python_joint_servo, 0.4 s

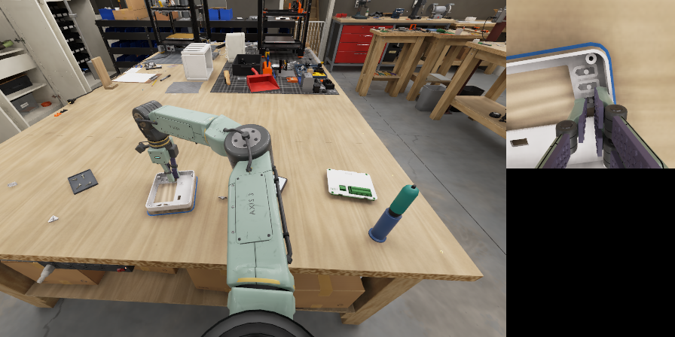R joints 2 100 -99 66 -77 86 -27, 776 331 34, 0 0 -100, 100 1 0, 8. Torso joints 580. Base. Camera 240 4 557, 75 3 -66, 5 -100 0
arm.servo_j([0.026, 1.748, -1.729, 1.147, -1.344, 1.500, -0.477])
arm.gripper.move(0.008)
torso.move(0.580)
base.move(0.000, 0.000, 0.000)

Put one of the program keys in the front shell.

arm.servo_j([0.026, 1.761, -1.722, 1.144, -1.337, 1.515, -0.477])
arm.gripper.move(0.009)
